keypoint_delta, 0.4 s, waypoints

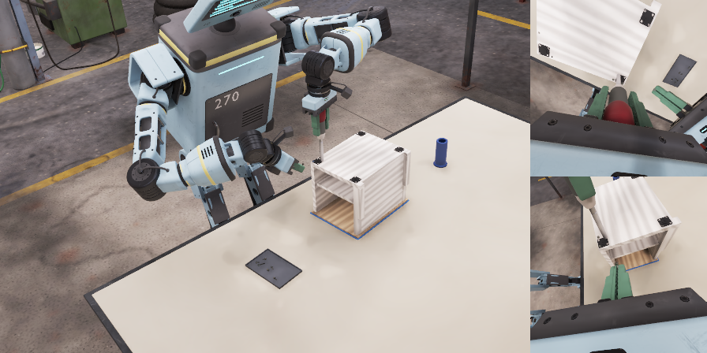R 2 1031 1504, 58 69 43, 59 0 -80, 2. L 77 948 1582, 0 100 2, -63 1 -78, 36. Base. Camera 1272, -6 57 82, 100 10 0

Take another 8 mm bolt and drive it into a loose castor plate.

R499500500502501497497501504 L512461504476490485461504470 B500500500
